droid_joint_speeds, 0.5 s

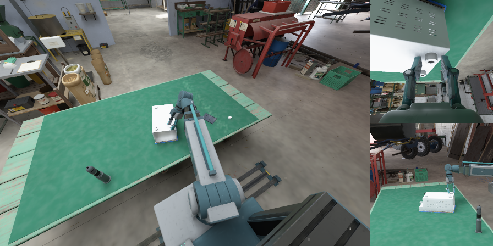R joints 17 94 28 26 29 -102 77, 540 -36 151, -1 50 -87, -100 -1 0, 40. Torso joints 580. Base. Head -28 50. Camera 23 133 806, 57 -31 -76, -47 -88 0

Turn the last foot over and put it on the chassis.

[0.11, 0.12, 0.010, 0.010, -0.16, -0.13, 0.07, 0.54, 0.000, 0.000, 0.000, 0.000, 0.00, 0.00]
